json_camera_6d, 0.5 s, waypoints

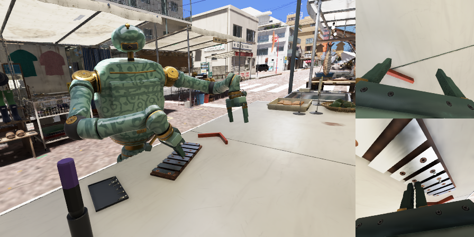R 14 144 754, 47 70 54, -63 -17 76, 6. L 323 9 975, 17 98 8, 38 1 -93, 105. Base. Camera 374, -5 -97 -25
{"right": {"position": [0.014, 0.144, 0.754], "rotation": [-0.626, 0.692, -0.361, -0.625, -0.168, 0.762], "gripper": 0.006}, "left": {"position": [0.323, 0.009, 0.975], "rotation": [0.910, -0.186, 0.369, 0.377, 0.009, -0.926], "gripper": 0.105}, "base": [0.000, 0.000, 0.000]}

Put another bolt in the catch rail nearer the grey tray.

{"right": {"position": [0.014, 0.153, 0.756], "rotation": [-0.622, 0.695, -0.361, -0.625, -0.162, 0.764], "gripper": 0.000}, "left": {"position": [0.323, 0.009, 0.974], "rotation": [0.910, -0.186, 0.369, 0.377, 0.009, -0.926], "gripper": 0.105}, "base": [0.000, 0.000, 0.000]}
